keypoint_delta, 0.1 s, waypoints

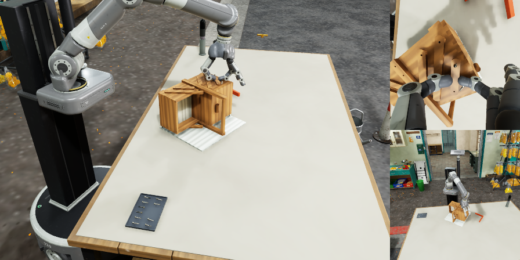R 95 671 1421, -13 99 -3, 97 13 20, 10, tips 0 -17 158, 30 113 166, 0 16 160, -30 113 166. Base. Camera 855, 0 55 84, 100 0 0

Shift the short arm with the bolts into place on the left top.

R499500499509501505489499499t500502499i500500500m500497499r500500500 B500500500
